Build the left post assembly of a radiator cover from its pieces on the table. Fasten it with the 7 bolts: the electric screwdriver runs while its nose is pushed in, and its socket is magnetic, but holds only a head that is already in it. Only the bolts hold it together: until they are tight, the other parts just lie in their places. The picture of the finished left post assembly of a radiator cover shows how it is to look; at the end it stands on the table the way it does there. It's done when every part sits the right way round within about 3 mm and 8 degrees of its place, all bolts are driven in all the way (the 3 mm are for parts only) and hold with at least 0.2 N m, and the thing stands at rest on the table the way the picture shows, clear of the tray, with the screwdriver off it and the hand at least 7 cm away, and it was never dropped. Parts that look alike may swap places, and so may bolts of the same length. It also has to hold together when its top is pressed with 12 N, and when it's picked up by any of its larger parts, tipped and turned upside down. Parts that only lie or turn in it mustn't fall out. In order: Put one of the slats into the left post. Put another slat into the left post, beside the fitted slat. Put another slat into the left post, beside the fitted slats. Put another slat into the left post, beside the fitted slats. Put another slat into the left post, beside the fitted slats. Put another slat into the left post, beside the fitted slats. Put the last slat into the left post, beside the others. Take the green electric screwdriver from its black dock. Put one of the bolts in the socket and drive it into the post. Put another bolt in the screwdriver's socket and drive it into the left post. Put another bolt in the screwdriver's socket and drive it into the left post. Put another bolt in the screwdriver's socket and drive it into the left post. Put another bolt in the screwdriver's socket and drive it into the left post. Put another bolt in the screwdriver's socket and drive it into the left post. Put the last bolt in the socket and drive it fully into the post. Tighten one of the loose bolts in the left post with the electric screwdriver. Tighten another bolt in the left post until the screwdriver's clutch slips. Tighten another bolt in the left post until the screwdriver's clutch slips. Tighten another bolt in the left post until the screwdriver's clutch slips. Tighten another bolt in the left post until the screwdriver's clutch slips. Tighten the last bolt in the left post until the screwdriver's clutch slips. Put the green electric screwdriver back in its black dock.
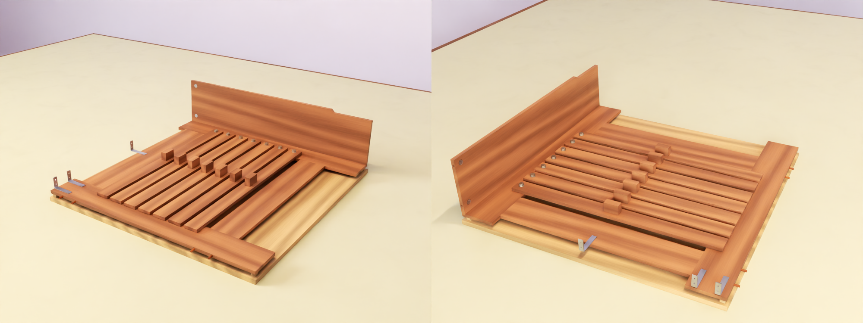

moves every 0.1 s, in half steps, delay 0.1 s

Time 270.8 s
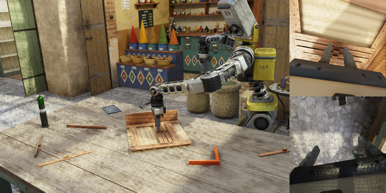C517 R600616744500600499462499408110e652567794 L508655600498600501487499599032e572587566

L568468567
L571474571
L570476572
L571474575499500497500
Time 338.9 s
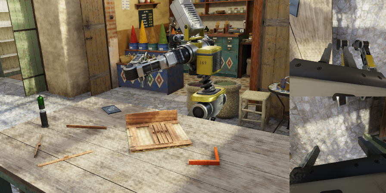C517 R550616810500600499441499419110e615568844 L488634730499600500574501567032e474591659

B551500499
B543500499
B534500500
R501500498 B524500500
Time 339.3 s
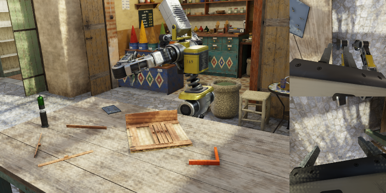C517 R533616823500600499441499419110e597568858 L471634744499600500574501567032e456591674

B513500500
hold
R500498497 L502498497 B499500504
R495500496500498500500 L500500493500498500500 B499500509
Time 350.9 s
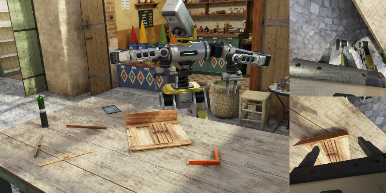C517 R525616648501600501599499516110e455569666 L625633661500600499400500504032e685592698

R475508482500518500500
R457512468500532500500
R447512455500542500500
R438516448500550500500
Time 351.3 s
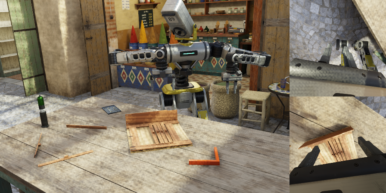C517 R518618643501600500600499498110e452571670 L625633661500600499400500504032e685592698

R429522440500556500500
R423524436500558500500
R425522438498560501500
R426522439498560501500
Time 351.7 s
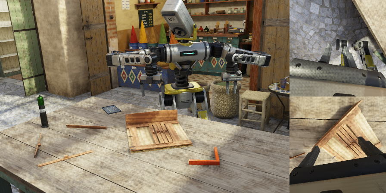C517 R500623628501600500587499451110e447574677 L625633661500600499400500504032e685592698

R427524438498560501500
R425524438500560500500
R423524439500562500500e503498495
R421522446498564501500
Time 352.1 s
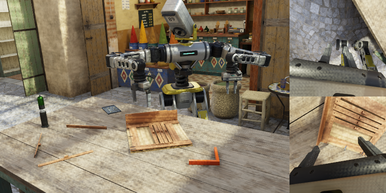C517 R486628616502600500561499421110e446575677 L625633661500600499400500504032e685592698

R422520456498566501500
R419522469498568501500
R420520479498570501500
R420518494500570500489
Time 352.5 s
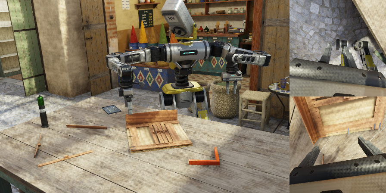C517 R468633608501600499513499401110e447576677 L625634661500600499400500504032e685591699

R420518507500568500500
R420520517498568501487
R421524527498568501500
R421526537500568500489
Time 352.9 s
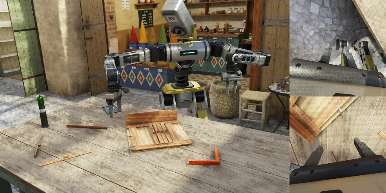C517 R450637610500600499461499408089e444577681 L625633661500600499400500504032e685591699

R422526544500568500500
R422524550500568500490
R421522558500566500500
R425522563500566500490
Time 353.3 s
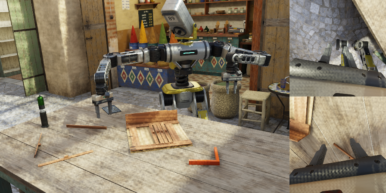C517 R433643620500600499420500440068e440577690 L625633661500600499400500504032e685591699

R428522563500566500500
R426524562501564502490e489504540
R423526561500566500500
R428526557500562500492
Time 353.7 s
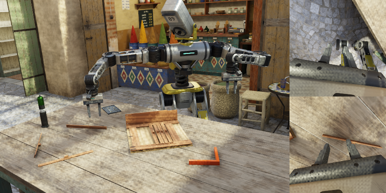C517 R416648634500600500401500486048e437577700 L625634661500600499400500504032e685592699

R440522547500556500500
R457524533500540500500
R474526519500518500500
R490520506
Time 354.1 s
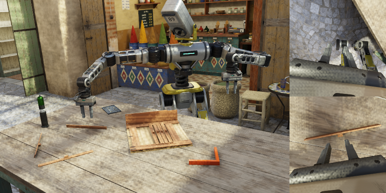C517 R404653643500600499403500523040e437577704 L625633661500600499400500504032e685592698

hold
R500502500
hold
hold
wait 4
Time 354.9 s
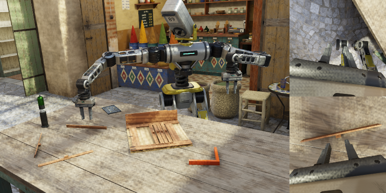C517 R403655644500600499403500523040e437577704 L625633661500600499400500504032e685592698

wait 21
R500500497
R495508481
R489516465501502502500
R488526458
R488532461
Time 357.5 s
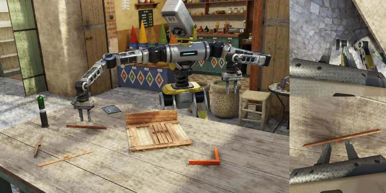C517 R402658638499600500403499524040e438579698 L625633661500600499400500504032e685592698

R491534476500500500500
R496532493
R501524507
R506512516
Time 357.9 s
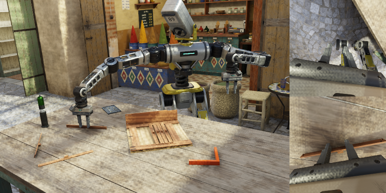C517 R401665634500600500403500524040e441584688 L625633661500600499400500504032e685592698

R505504522
R505502525
R506502526
R506502523
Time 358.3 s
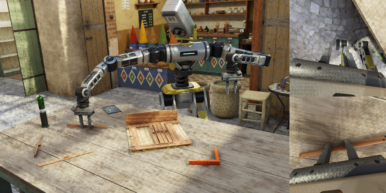C517 R402666639499600500403499524040e440583693 L625633661500600499400500504032e685592698

R504502515
hold
hold
hold
hold
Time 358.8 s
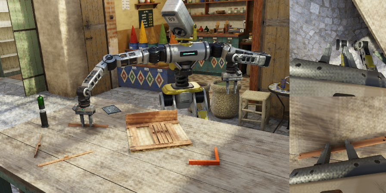C517 R403666642499600500403499524040e438581697 L625633661500600499400500504032e685592698

hold
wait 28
R498490501
R497470503
R502466514
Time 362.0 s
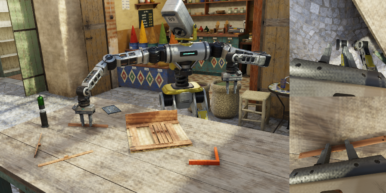C517 R402665642499600500403499524040e438581697 L625633661500600499400500504032e685592698

R507480536
R512498545
R509512539
R507522520499498498500
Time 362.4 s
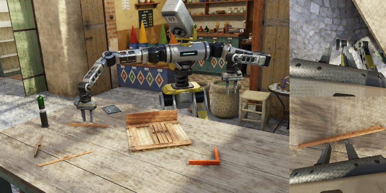C517 R404662649499600500403499524040e436577705 L625633661500600499400500504032e685592698

R500526503
R497522490
R496510483
R498502478
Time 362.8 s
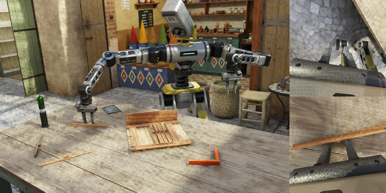C517 R404666649500600499403500523040e437577705 L625633661500600499400500504032e685592698

R496500477
R494500477
R492500478
R496500483
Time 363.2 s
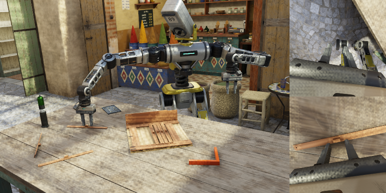C517 R403666644500600499403500523040e437579700 L625633661500600499400500504032e685592698

R498500491
hold
hold
hold
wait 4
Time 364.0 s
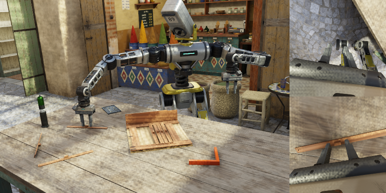C517 R402666643500600499403500523040e438581698 L625633661500600499400500504032e685592698

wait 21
R499502498500500500494
R498502494
R498502491502502499476
hold
